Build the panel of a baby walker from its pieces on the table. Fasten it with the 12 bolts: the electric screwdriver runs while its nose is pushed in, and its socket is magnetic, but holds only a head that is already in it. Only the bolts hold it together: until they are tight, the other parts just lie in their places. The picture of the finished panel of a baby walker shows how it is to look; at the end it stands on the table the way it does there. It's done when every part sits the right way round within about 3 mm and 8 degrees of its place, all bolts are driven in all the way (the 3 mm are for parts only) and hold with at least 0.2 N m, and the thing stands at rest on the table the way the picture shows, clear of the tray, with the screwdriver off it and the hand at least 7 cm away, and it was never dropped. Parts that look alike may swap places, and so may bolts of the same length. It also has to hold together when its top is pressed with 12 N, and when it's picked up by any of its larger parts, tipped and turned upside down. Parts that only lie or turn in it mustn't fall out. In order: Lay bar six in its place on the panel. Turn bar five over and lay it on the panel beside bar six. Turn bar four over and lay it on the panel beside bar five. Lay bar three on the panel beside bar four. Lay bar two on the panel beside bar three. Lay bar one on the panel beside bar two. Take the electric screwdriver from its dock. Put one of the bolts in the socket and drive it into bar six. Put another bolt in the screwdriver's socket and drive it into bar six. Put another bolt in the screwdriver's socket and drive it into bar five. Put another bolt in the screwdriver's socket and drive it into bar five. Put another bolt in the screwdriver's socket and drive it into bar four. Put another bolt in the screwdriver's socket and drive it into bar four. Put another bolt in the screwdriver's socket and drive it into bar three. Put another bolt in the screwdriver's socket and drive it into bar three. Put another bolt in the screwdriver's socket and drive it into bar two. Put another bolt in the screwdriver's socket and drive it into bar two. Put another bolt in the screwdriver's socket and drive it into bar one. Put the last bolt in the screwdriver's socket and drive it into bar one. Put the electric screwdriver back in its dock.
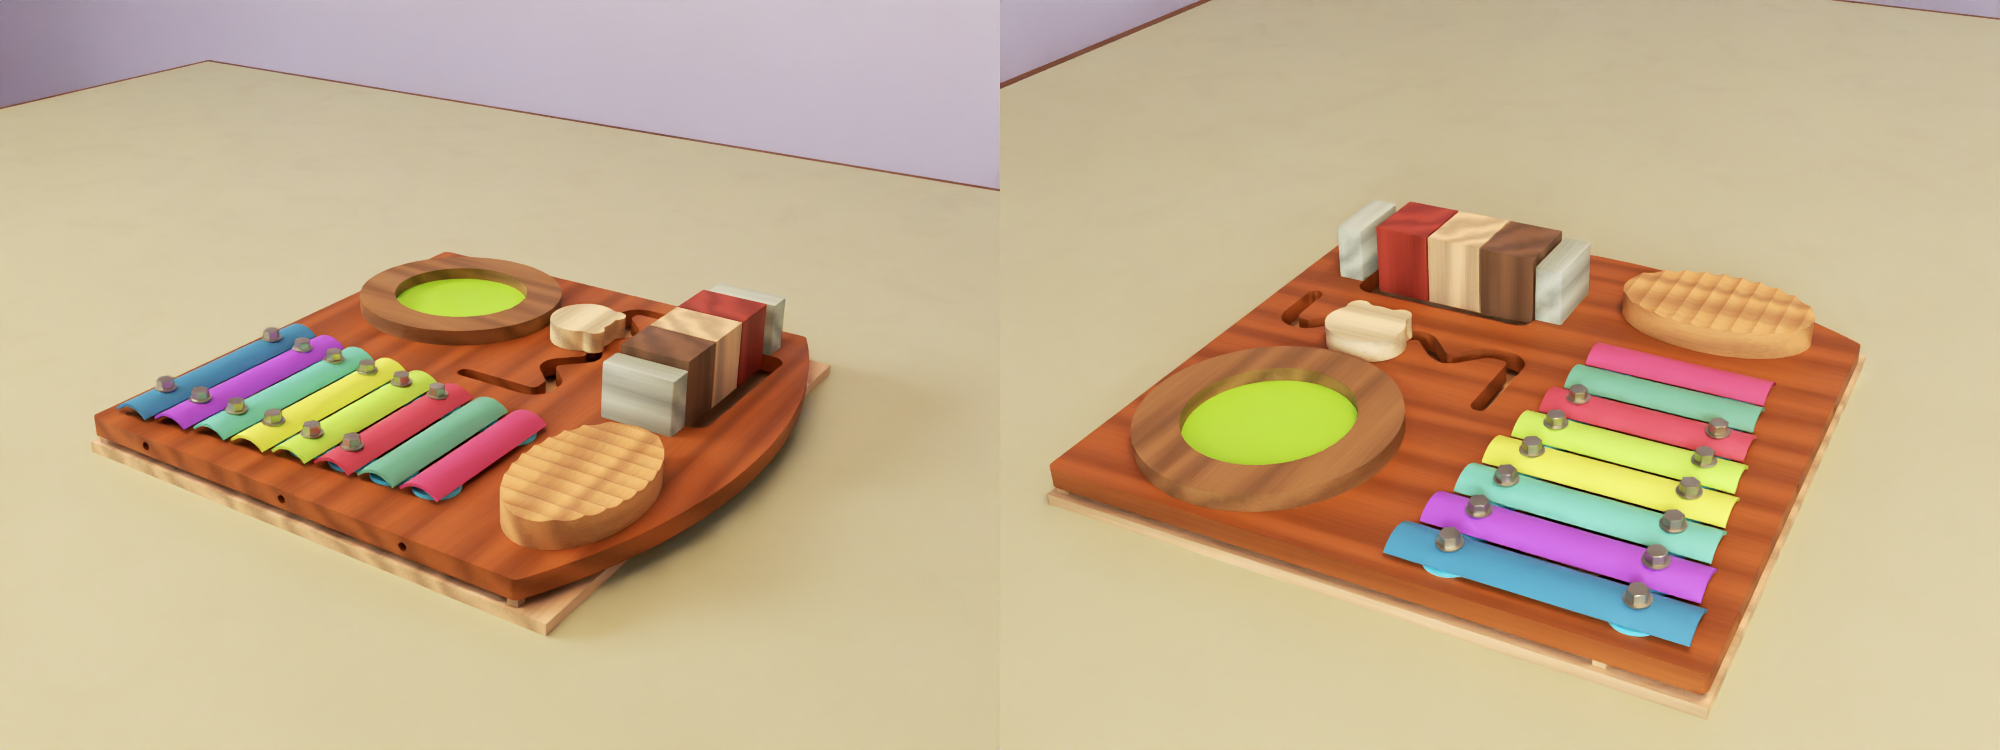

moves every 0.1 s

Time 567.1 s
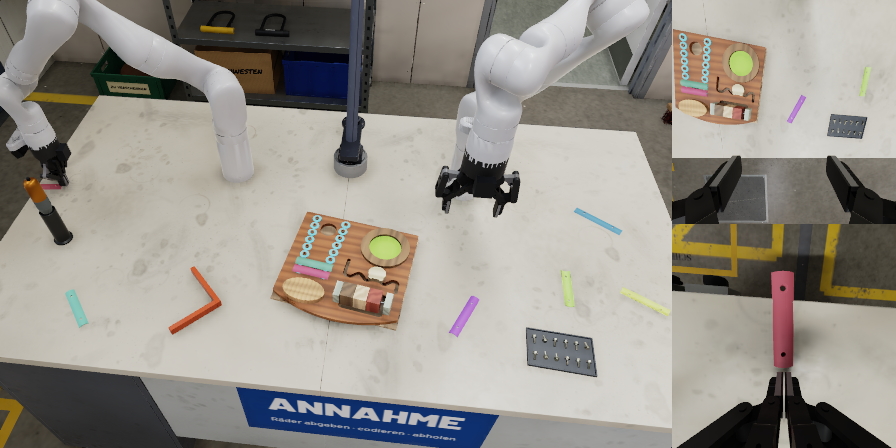C548 R305768529499600501503499600002e357631515 L566687429498600499600502491085e622613483

R478494500
R466498502
R459501502
R456501502
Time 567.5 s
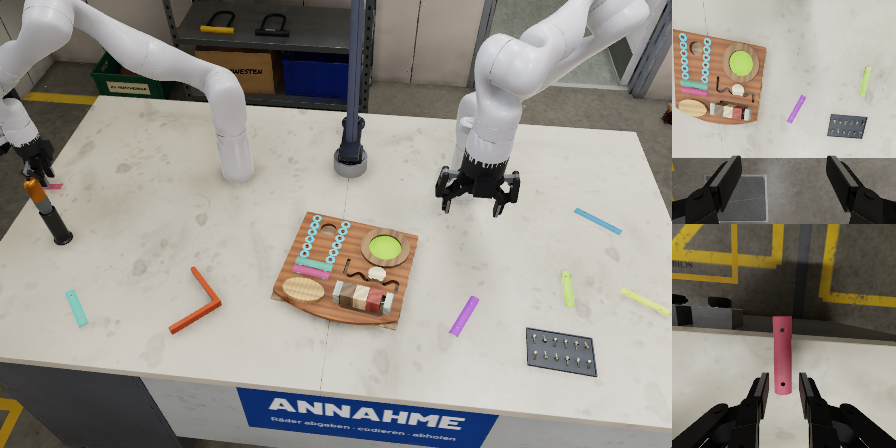C548 R292766529499600501503499600033e351637515 L566687429498600499600502491085e623613483

R460501501
R471501501
R482501500
R492500500
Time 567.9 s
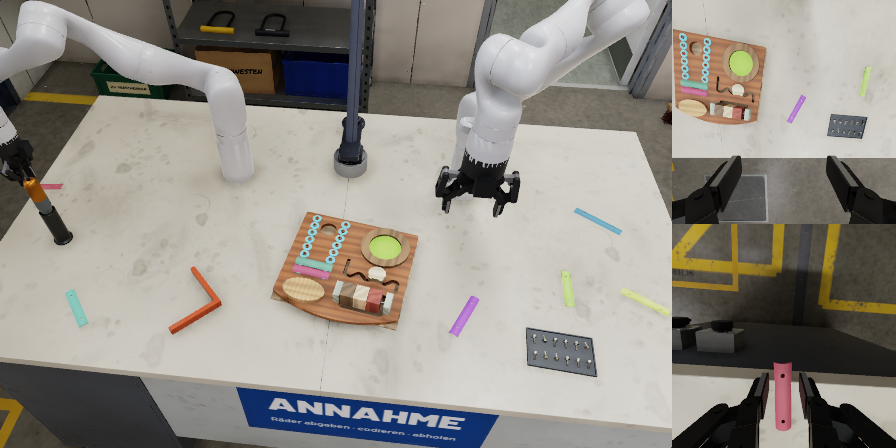C548 R279767529500600501503499600033e344645517 L566687429498600499600502491085e623613483

hold
hold
R500500500
hold
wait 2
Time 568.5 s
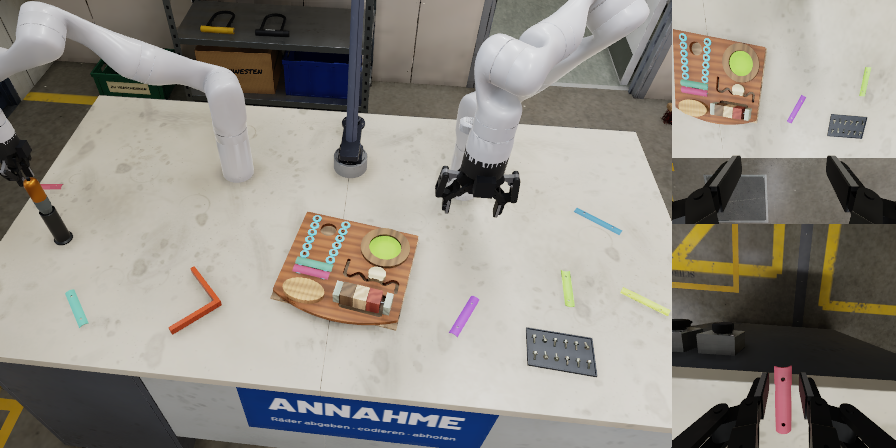C548 R278767529499600501503499600033e344645517 L566687429498600499600502491085e622613483

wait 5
R500502500500500499500
R500505500500500497500
R500509500500500496500
R500511500
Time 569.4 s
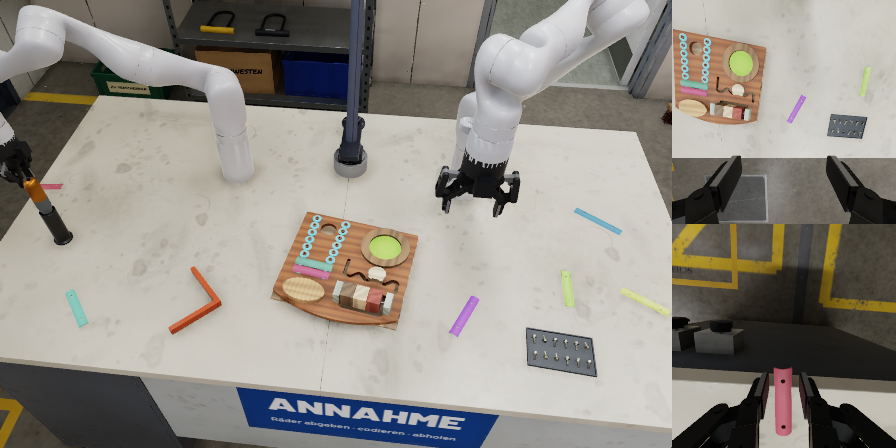C548 R278769529503600501503499600033e342648518 L566687429498600499600502491085e623613483

R500511499500500498500
R501510499
R500507500
hold
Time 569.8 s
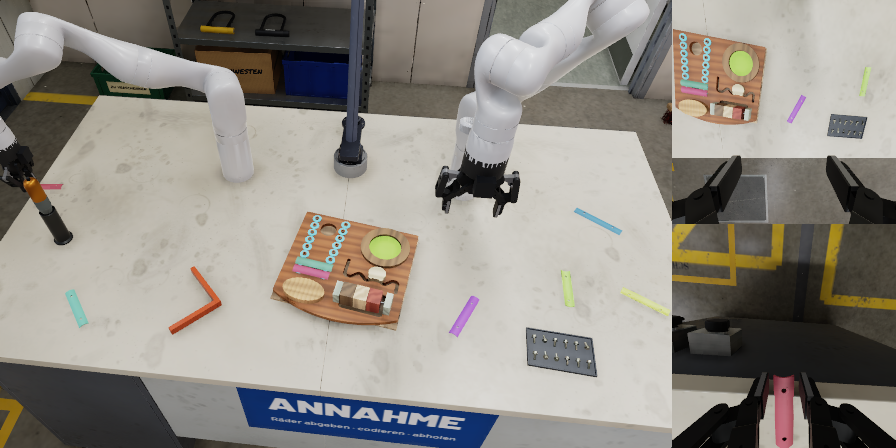C548 R278772529504600501503499600033e340651518 L566687429498600499600502491085e622613483

hold
hold
R500500499500499501486
hold
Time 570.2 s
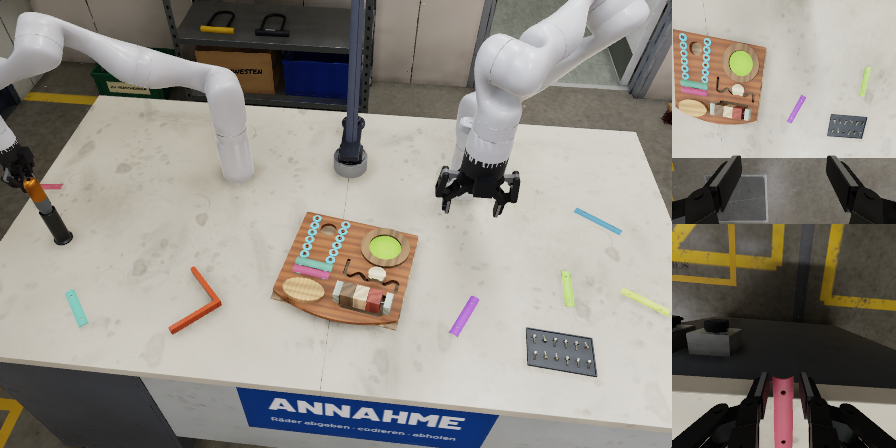C548 R278773529504600501502499600033e340651518 L566687429498600499600502491085e622613483

R500500499500500500500
hold
hold
R500500501
R500498501499500500496
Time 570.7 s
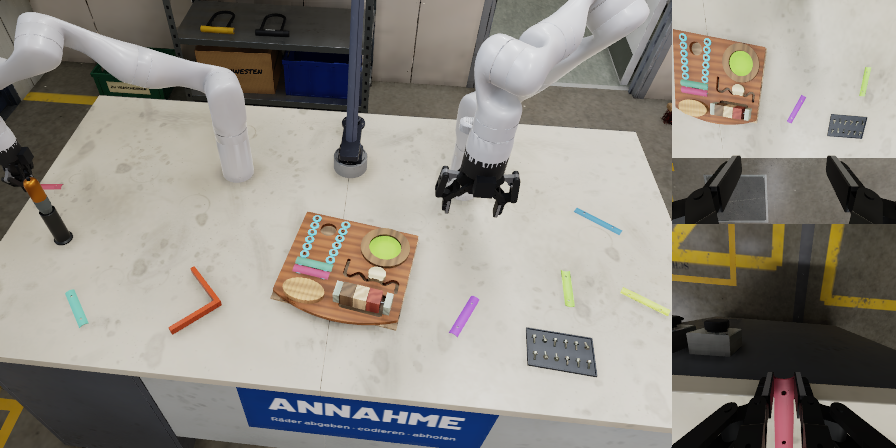C548 R278773529504600501502499600021e340651517 L566687429498600499600502491085e622613483

R499493500
R501489500500500500500
R506485499
R514485498e512484493
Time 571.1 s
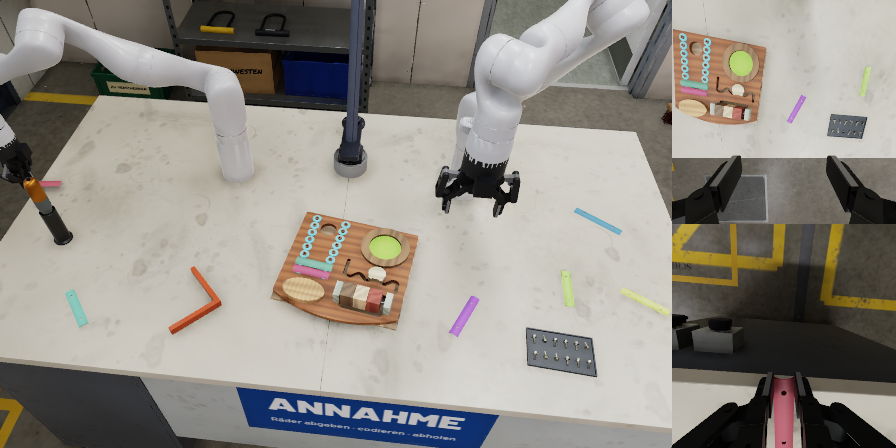C548 R279770529504600500502500600021e342648518 L566687429498600499600502491085e622613483

R522484497
R525487496
R519491498
R511494499
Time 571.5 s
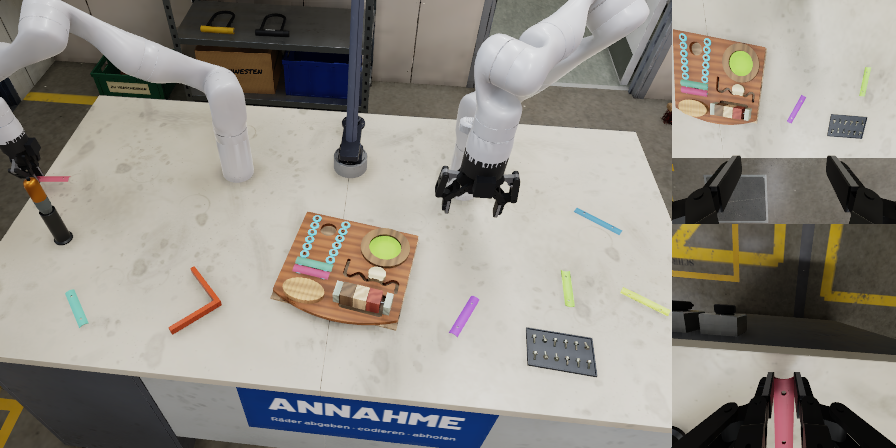C548 R288764528504600500502500600021e349640515 L566687429498600499600502491085e622613483

R505498500
hold
hold
hold
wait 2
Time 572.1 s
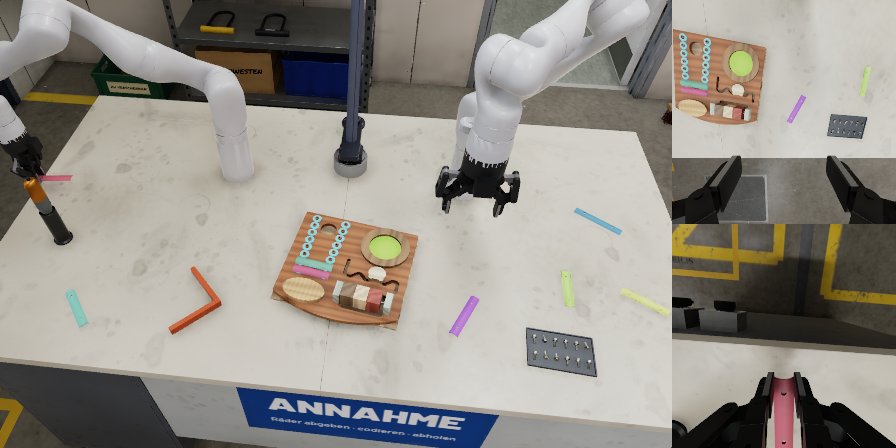C548 R289763528504600500502500600021e349639515 L566687429498600499600502491085e623613483

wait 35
R500499500 L500500500500500500460
R500494500 L502502501500497500460
R500487500 L505505502500494500460
R501475495500498500500 L510509503500489500460
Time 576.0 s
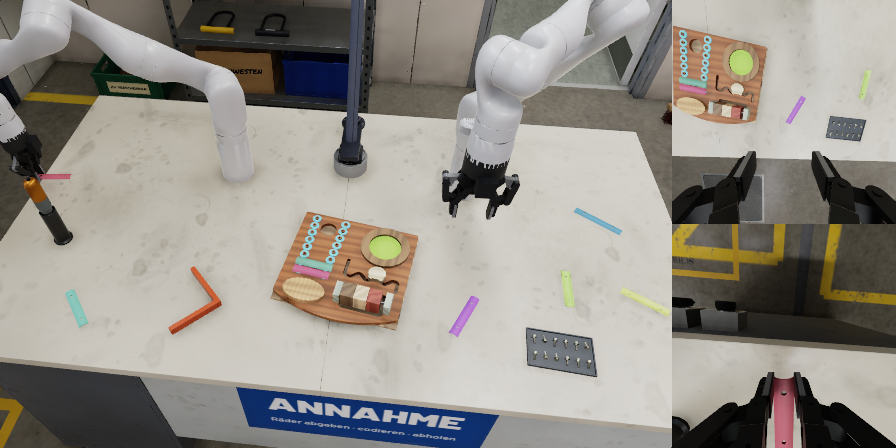C548 R289761528504600500502500600021e350638516 L567688430498600499600502496049e623613484

R505466488500495500500 L514512504500485500500
R507460479500492500500 L517514506500483500500
R510458475500490499500 L517515505500482500500
R513458471500488499500 L516514505500482501500
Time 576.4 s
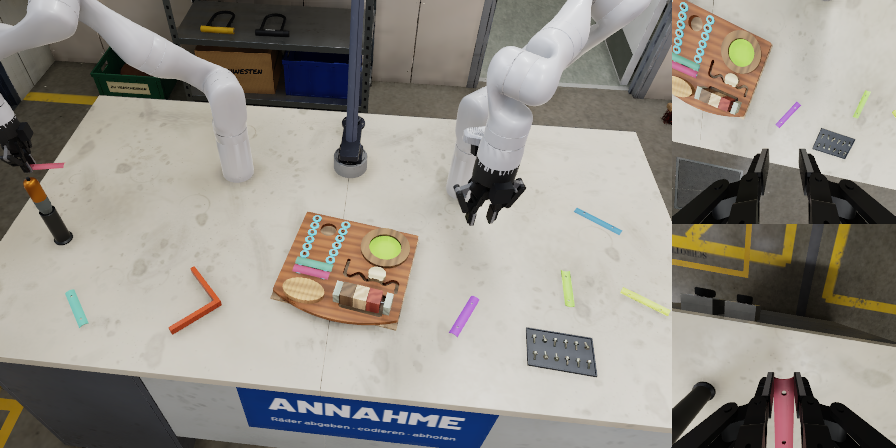C548 R292745521504600500492500600021e358630514 L573694432499600499598501519033e625611490

R514459470500488499500 L516514506500482501500
R516461470500488499500 L517515506500482500500
R519462470500487499500 L516515506500482500500
R521463469500487500500 L517514505500481500500
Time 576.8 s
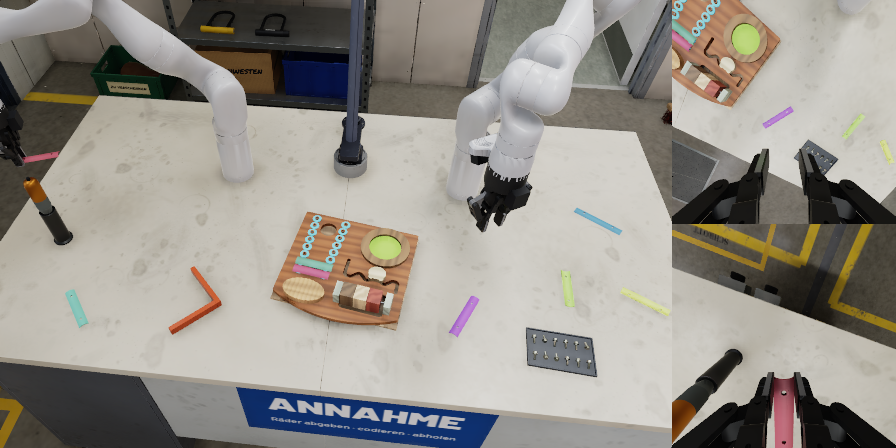C548 R299728508504600501474500596021e369622512 L580700434499600499589502545033e625608496

R523465469500487500500 L517514506500482500500
R525466469500487499500 L517514506499482500500
R527467468500486499500 L517515505499482500500
R529469468500486499500 L517515505500482500500
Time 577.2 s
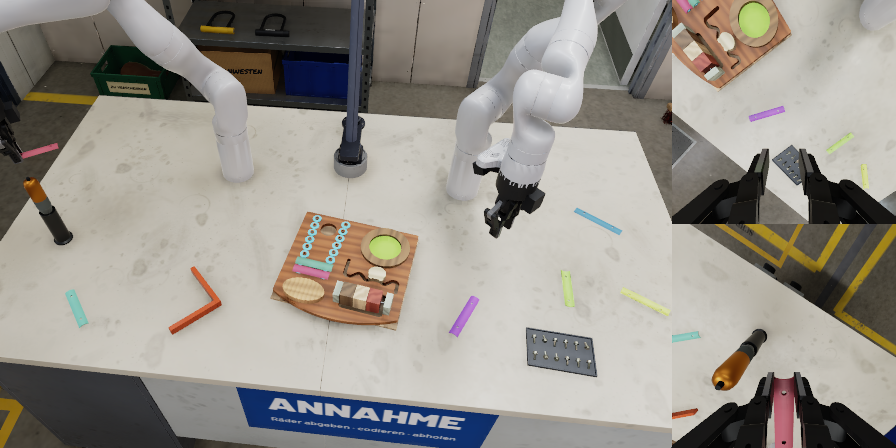C548 R308715497504600501458500591021e380615511 L586706436499600498576502565033e625607502

R531472469500486499500 L516514506500482500500
R533475469500486499500 L516514506500482500500
R535477469500485500500 L517515505500482500500
R538479469500485500500 L517515505500482500500
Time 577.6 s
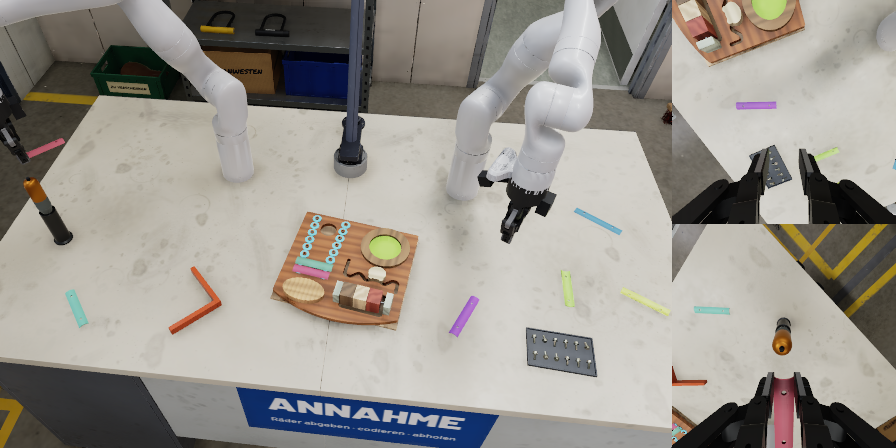C548 R324702482504600502437501578021e391610511 L594713438500600498553501585033e624605505

R539481470500486500500 L517514505499482500500
R541484471500486499500 L517514506499482500500
R543486473500485499500 L517515506500482500500
R544488474500485499500 L517515505500482500500
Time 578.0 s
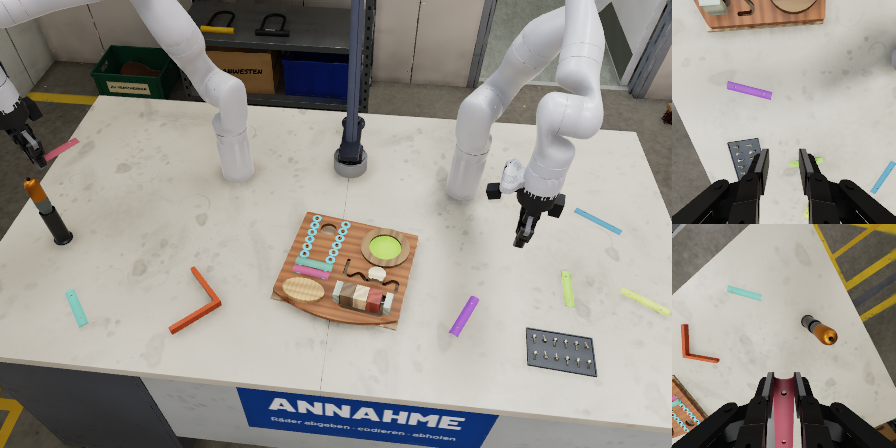C548 R341695470503600503422501563021e401606513 L601719441501600498529502596033e623605507

R545490475500485500500 L517514505500482500500
R547492477500484500500 L516514505499482500500
R548494478499484499500 L516514505499482500500
R548497480499485499500 L516515505500482500500
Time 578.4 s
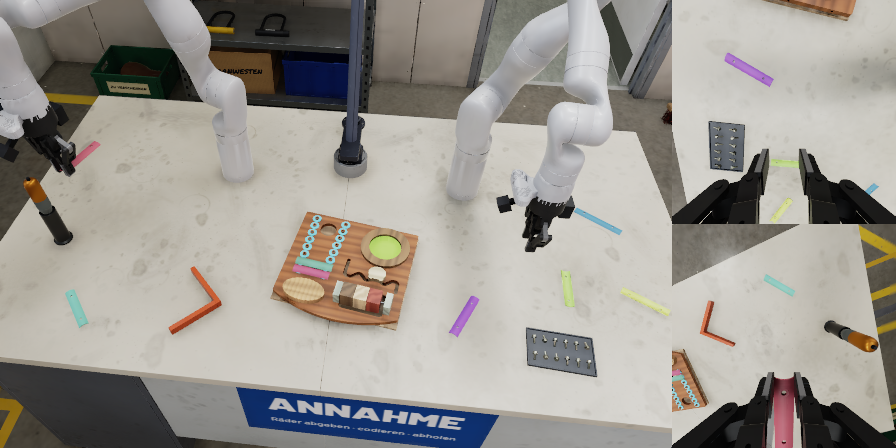C548 R361691460503600503410501543021e410603515 L608726443501600498502502600033e623605508

R550499483500485500500 L516515506500482500500e506502499
R551501484500485500500 L516515506500482500500
R551502485500485500500 L516515506500482500500
R550505487500485500500 L516515505500482500500
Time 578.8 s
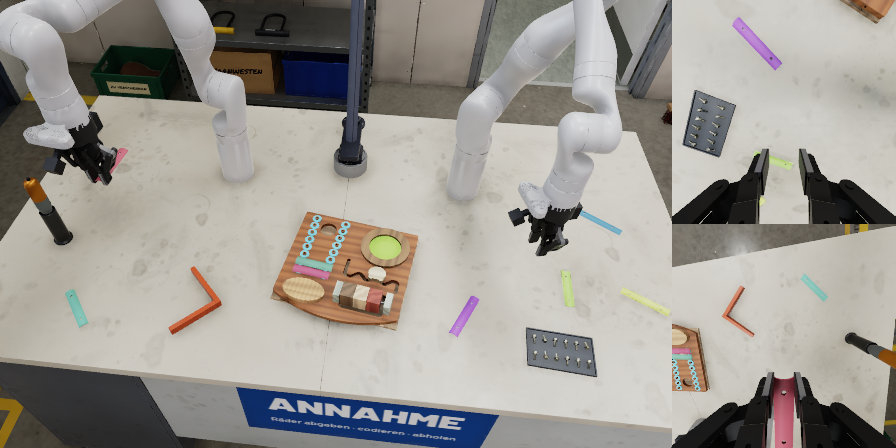C548 R382692454502600503403501522021e416602518 L615732445501600499475501597033e626606507

R551506488499484500500 L516515505499482500500
R551508490499484499500 L517514505499482499500
R550509493499484499500 L517514506500482499500
R550511494499484500500 L516514506500483500500
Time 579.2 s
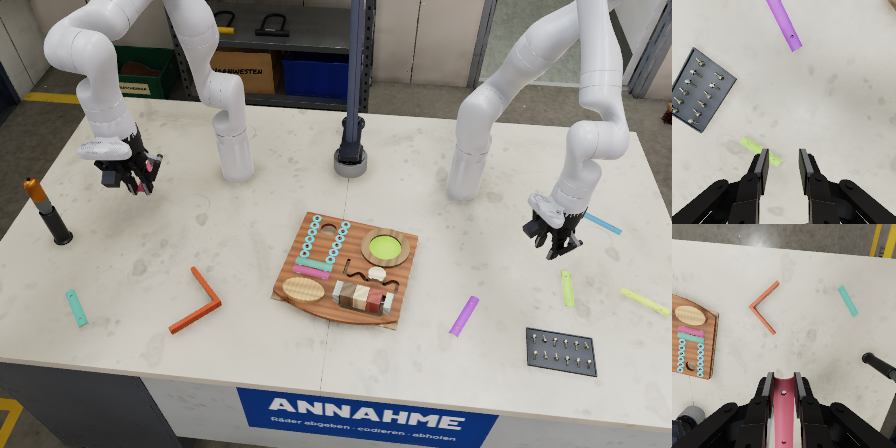C548 R404695449502600503400502499021e421601521 L622738447502600499451502587033e627606505

R551513494499484500500 L517514505500482500500
R551515495500484500500 L517514506500482500500
R550517496500485499500 L516515506500482500500
R549518498499484499500 L516516506499482500500
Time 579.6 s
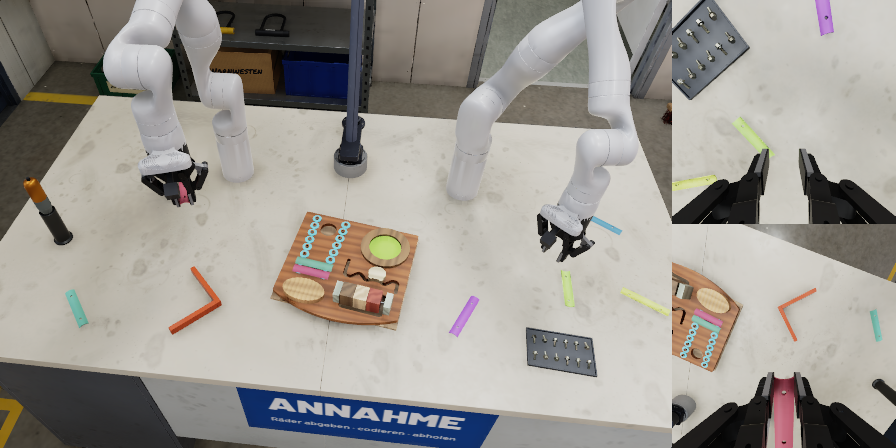C548 R422700448501600503402501478021e424601520 L629744449502600500432501573033e629608503

R548519500499484500500 L516515506500482499500
R548521502499484500500 L516515506500482499500
R548523503499484499500 L516515505500482500500
R547523504499484499500 L516515506500482500500
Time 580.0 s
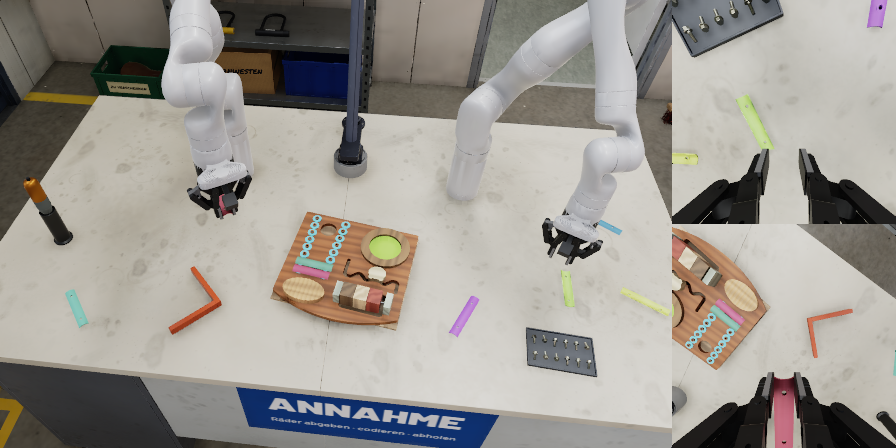C548 R445710448501600502411502453021e428601516 L636752452502600500413501549033e632610500

R546524505499484499500 L517514505500482499500
R545527506499483500500 L516515505500482499500
R544528506498483499500 L516515506500483500500
R543529507498484499500 L513511504499486500500
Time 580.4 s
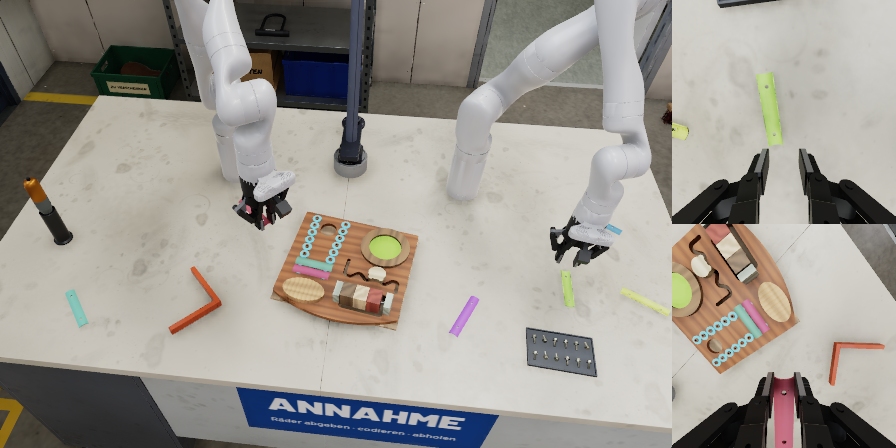C548 R464722451501600501426501433021e433604510 L643758454502600501403501525033e635613496

R542530508499484499500e520508484 L510508503499489499500
R542531509499483500500 L505504502500494499500
R541531509498484500500
R540532509498484499500
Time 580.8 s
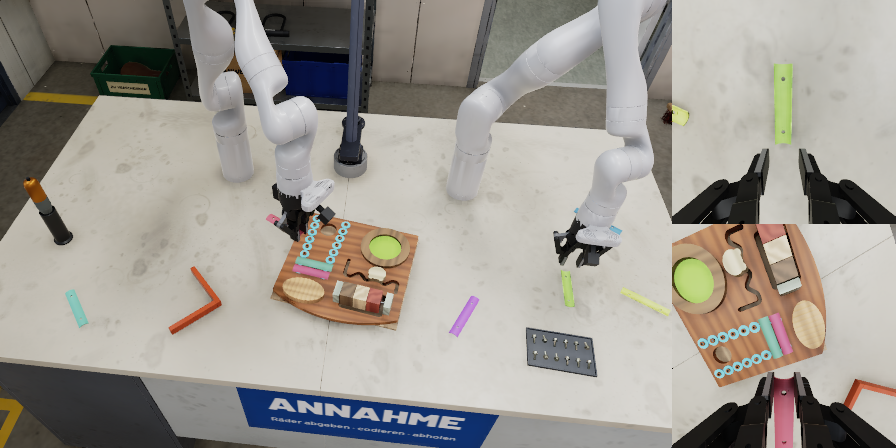C548 R482735454501600500444500417021e442608503 L646760455502600501401502515033e636614495

R540533510499484499500
R538533509499484499500
R537533509499484499500
R529532507499487499500
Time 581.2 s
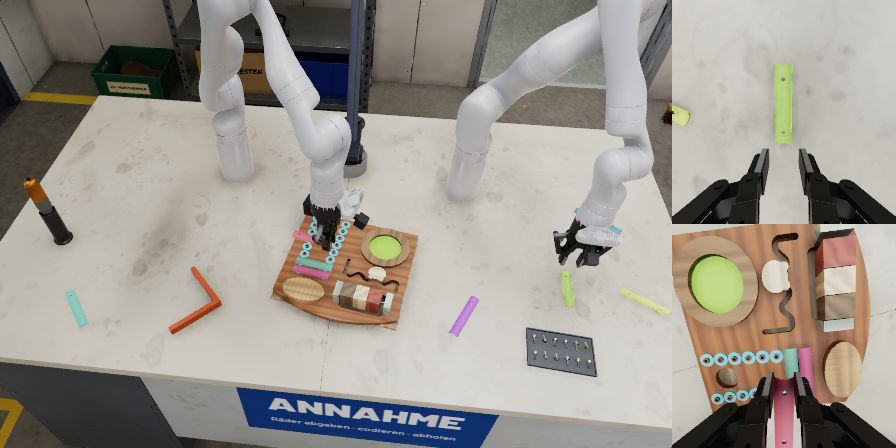C548 R498749458502600499465500406021e453615494 L646760455502600501401502515033e636614495

R519531505499492499500
R509525502499496499500
R502519501
R500510499
